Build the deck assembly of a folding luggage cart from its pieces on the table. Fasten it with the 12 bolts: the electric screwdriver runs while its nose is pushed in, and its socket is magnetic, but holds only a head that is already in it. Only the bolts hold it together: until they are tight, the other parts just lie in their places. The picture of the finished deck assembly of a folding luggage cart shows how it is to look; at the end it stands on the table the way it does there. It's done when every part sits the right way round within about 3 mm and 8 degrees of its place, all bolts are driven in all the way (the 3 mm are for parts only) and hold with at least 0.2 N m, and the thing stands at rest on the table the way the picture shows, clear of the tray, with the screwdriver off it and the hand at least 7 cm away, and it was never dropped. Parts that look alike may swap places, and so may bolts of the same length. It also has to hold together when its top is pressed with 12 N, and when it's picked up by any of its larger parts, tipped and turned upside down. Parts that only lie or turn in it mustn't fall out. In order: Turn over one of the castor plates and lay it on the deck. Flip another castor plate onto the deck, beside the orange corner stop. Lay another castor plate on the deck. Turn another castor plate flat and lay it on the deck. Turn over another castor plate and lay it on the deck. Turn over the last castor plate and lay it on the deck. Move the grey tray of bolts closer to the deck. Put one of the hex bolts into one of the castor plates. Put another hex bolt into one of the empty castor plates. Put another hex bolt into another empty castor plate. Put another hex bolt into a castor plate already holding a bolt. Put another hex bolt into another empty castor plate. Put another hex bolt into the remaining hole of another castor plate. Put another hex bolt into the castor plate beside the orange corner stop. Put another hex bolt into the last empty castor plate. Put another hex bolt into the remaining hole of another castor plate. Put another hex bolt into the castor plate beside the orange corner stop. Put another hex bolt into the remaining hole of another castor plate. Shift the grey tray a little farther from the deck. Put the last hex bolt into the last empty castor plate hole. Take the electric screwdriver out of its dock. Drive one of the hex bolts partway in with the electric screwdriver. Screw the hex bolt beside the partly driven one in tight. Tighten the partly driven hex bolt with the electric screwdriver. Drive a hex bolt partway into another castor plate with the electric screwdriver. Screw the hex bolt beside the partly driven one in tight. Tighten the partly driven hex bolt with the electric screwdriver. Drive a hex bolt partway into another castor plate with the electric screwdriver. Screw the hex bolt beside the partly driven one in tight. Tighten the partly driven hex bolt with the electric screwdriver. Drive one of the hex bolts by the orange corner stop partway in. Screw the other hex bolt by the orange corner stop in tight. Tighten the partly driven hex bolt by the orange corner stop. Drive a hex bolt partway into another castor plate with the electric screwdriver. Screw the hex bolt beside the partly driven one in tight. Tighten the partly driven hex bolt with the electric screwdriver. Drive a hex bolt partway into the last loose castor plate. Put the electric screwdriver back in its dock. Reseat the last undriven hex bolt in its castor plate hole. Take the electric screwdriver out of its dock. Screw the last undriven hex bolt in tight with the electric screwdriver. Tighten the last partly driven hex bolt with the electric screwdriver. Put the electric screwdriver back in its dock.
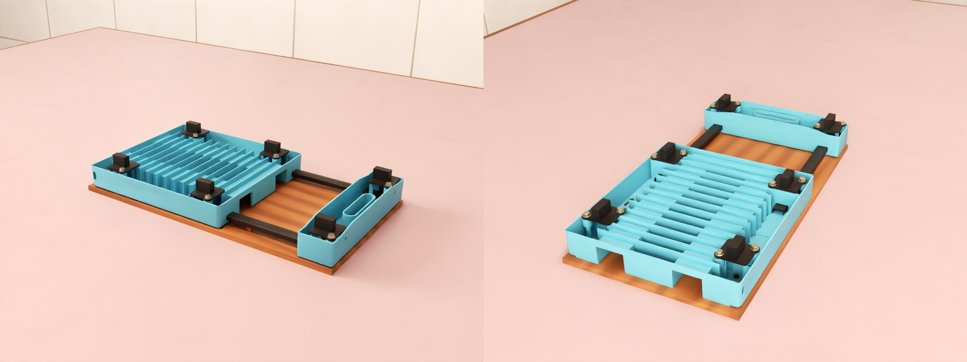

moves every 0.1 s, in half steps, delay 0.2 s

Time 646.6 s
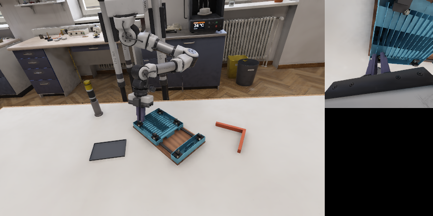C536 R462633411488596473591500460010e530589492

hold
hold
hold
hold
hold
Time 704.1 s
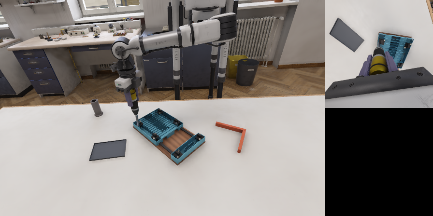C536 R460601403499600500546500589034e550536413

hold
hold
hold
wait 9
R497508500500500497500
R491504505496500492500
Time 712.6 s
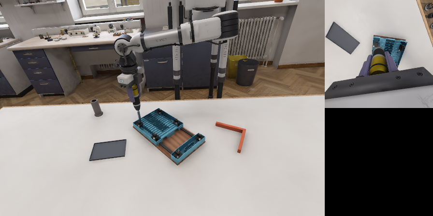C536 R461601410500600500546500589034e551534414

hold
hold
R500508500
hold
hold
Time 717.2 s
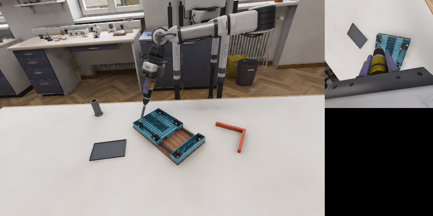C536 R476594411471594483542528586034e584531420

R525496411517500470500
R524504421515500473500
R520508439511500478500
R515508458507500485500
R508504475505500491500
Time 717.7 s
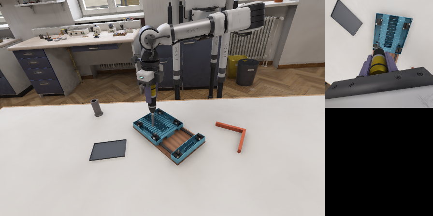C536 R482593390496600499547503588033e571530417

R505502488
hold
hold
hold
hold
hold
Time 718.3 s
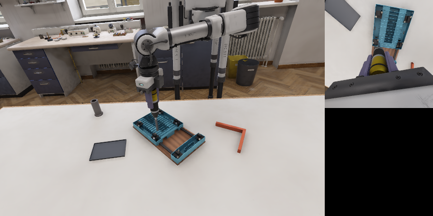C536 R483594386500600501547499588033e569531416

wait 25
R497498500500500497500
R492500501
R484506500501500493500
R480510499503500490500
R474514499505500488500
R473516501503500487500
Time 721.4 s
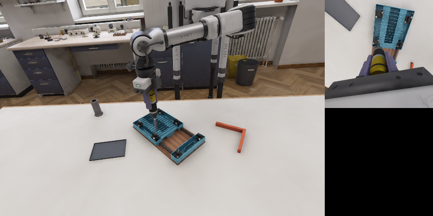C536 R481595386505600502546496588033e563531415

R480516502
R492514501501500496500
R498508499
R500504500
R500502500
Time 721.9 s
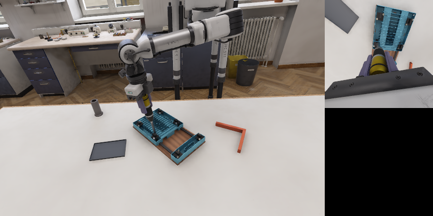C536 R477599386511599504546491588033e555533414

hold
hold
hold
hold
hold
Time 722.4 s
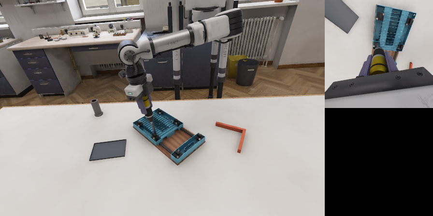C536 R477600386511599504546491588033e555533414

hold
R500502500500496500500
R500502500497480500500
R500500500496458499500
R500500500491432498500
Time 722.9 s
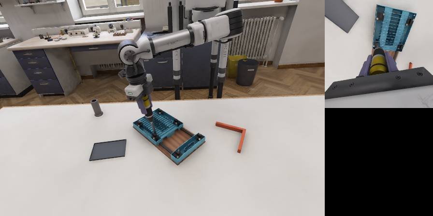C536 R477600386511599504541492591033e555533414

R500500500490414497500
R501500498490408497500
R501500498490408497500
R500498500488414498500
R500498500490428497500
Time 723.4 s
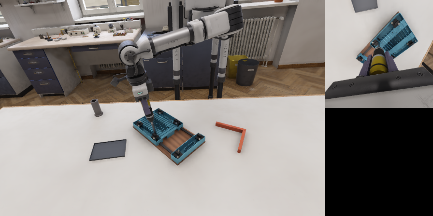C536 R477600386511599504468500595033e554530415

R500498500496458499500
R498498499497486500500
hold
hold
hold
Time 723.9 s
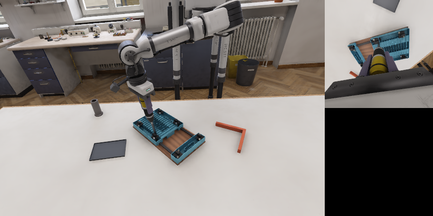C536 R477600386511599503438505579033e554528416

hold
hold
R502500501
R509500502499500507500
R516500503497500513500
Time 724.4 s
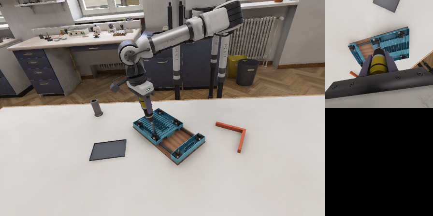C536 R477600386511599503439505579033e554528416

R520500504496500517500
R519500505494500516500
R512502505497500510500
R504506501499502504500
R500510500500514500500
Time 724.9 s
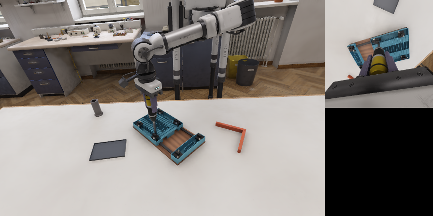C536 R481600387499600500438500579033e566527417

R498512499500526500500
R498510499500542500500
R500510500500558500500
R500508500500570500500
R500508500500576500500
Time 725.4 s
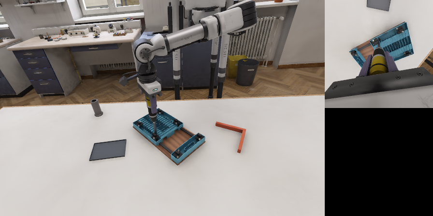C536 R481601387499600500464500593033e566529416

R500508500502578501500
R500508500500578500500
R500508500500572500500
R500506500500564500500
R500504500500540500500
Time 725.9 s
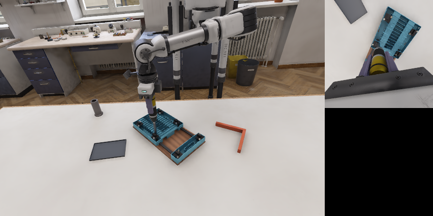C536 R481601388500600500531500595033e567533415

R500502500
R500502500
R500500500
hold
hold
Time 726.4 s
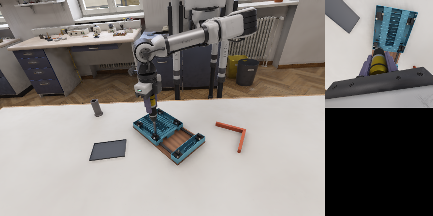C536 R481600388499600500547500588033e567534415

hold
hold
hold
hold
hold
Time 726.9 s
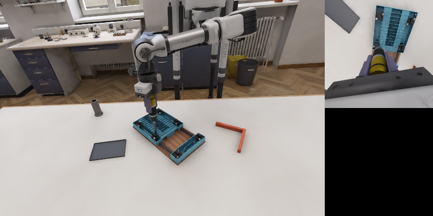C536 R481600388499600500547500588033e567534415

hold
hold
hold
hold
hold
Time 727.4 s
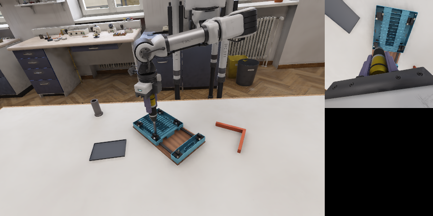C536 R481600388499600500547500588033e567534415

hold
hold
R502504501499500502500
R505504507493500505500
R511504515487500510500
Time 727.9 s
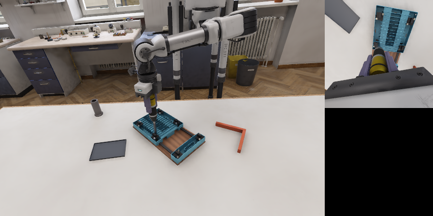C536 R481600388499600500547500588033e567534415

R520504522480500517500
R524506528475500521500
R527510530474500522500
R525512529474500522500
R522512526476500519500
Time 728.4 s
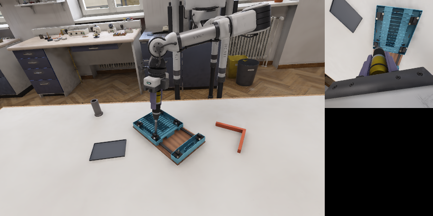C536 R486601394484597481545524586033e584531420

R516510521483500514500
R510508513489500509500
R505502507
R502488501499500502500
R500474497501500498500
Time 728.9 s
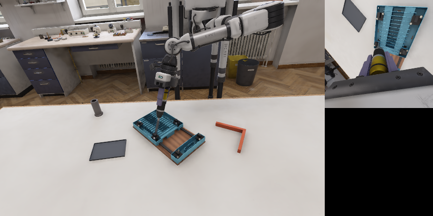C536 R490603399473590467541542581033e594532425

R495460488505500494500
R485456477510498488500
R477464462518498479500
R469474453523498472500
R464486449524498471500
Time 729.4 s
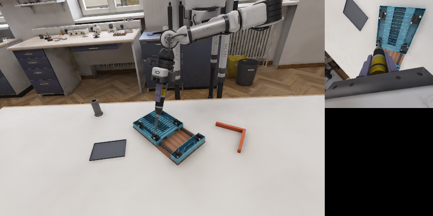C536 R487595394482595475544531585033e587527423

R466494451523498472500
R470500454521500475500
R475502461517500480500
R483504473512498486500
R490502484506498492500
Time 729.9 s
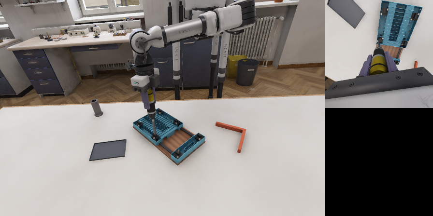C536 R479593382505600496547501588033e561528416

R496500492503500497500
R500498497
hold
hold
hold
hold
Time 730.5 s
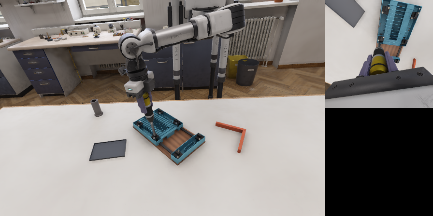C536 R478594380509600499546497589033e556530415

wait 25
R500502503
R500506506500500503500
R499514507498500506500
R499520507498500509500
R500520506
R500514503
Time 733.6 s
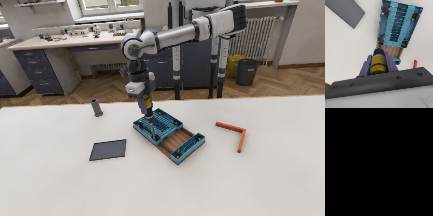C536 R478597381505600498546499589033e559531415

R499508502
R500504500
hold
hold
hold
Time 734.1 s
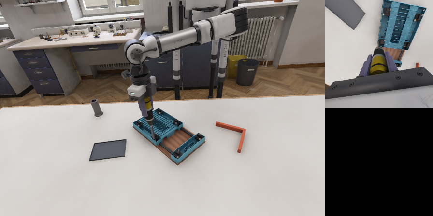C536 R478599381504600497546500589033e559532415

hold
hold
hold
hold
R502502501500496500500
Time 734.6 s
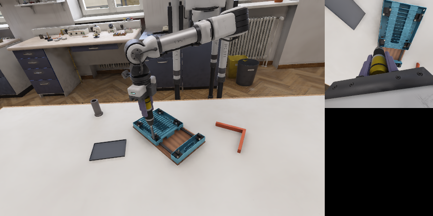C536 R478599381504600497546500589033e559532415

R502502501500478500500
R502502501500458500500
R500502500499432502500
R502500501497414503500
R501498498497406503500
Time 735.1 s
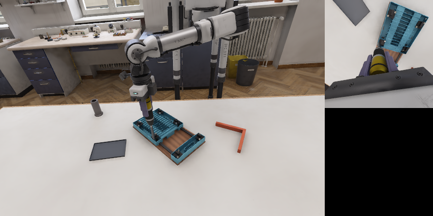C536 R478600381504600497519502598033e560531415

R500498500496408505500
R500500500497414503500
R499500502497428503500
R499500502499458502500
hold
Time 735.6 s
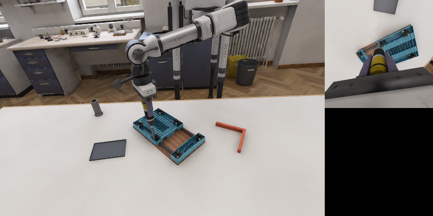C536 R478600381503600497443505582033e559527416

R500500500502498501500
hold
hold
hold
hold
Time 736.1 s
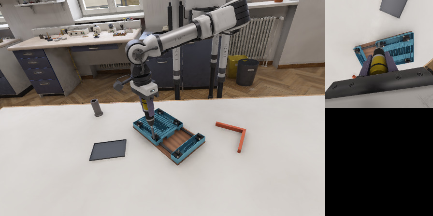C536 R478600381503600497438505578033e559527416

R503500497502500504500
R509500492506500508500
R511502491507500511500
R507504495
R500506500502514501500
R497510500500538500500
R497510500500562500500
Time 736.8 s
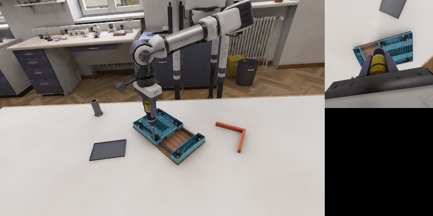C536 R480600380498600500439499579033e562529416

R498510499502582501500
R500510500502592501500
R499510502502594501500
R499508502500588500500
R499508502500576500500
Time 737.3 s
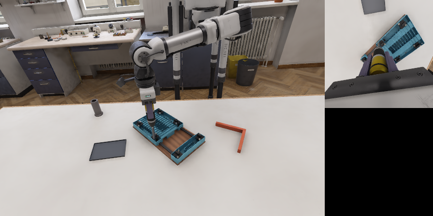C536 R480600380499600501500499600033e563533415

R500508500502554501500
R500508500502526501500
R500510500500508500500
hold
hold
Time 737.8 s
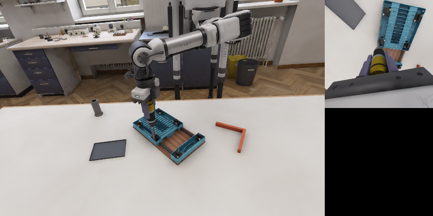C536 R480601380500600502546499589033e563535414

hold
hold
hold
R500510500
hold
